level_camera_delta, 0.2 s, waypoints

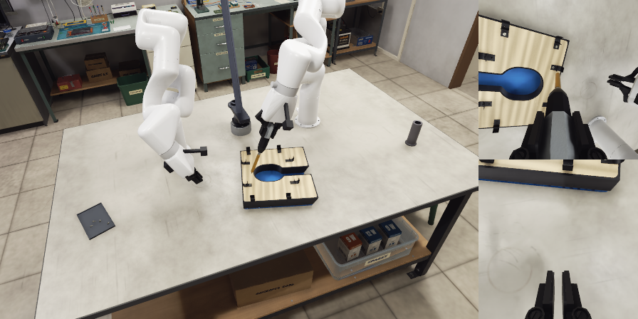R -207 817 891, 45 89 7, 14 0 -99, 8. L 64 638 914, -34 94 -6, -90 -34 -27, 29. Camera 923, -4 64 77, 100 6 0

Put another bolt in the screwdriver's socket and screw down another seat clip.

R500500500500500500501 L542503496504498481472
